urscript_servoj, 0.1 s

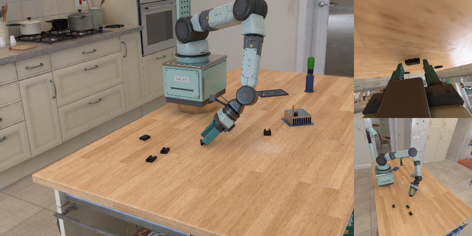R joints 19 68 -18 102 -35 39 -29, 243 -368 26, -59 -38 -71, 54 -84 0, 52. Camera 955 -1665 642, -51 79 -34, 85 53 -4
servoj([0.3388, 1.1941, -0.3216, 1.7769, -0.6179, 0.6866, -0.5141])
rq_move(113)

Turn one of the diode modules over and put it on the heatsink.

servoj([0.3398, 1.2036, -0.3210, 1.7691, -0.6177, 0.6844, -0.5117])
